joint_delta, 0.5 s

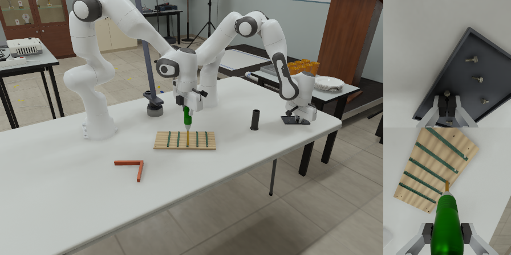R joints 16 2 24 137 -2 42 -48, 436 -41 208, 1 -1 -100, 100 0 1, 36. L joints -19 38 -10 118 14 26 46, 565 648 16, 0 0 -100, -100 8 0, 2. Camera 1429 -676 786, -73 48 -49, 55 83 0

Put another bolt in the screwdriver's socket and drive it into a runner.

R500503500502500496500464 L500500500500500500500503
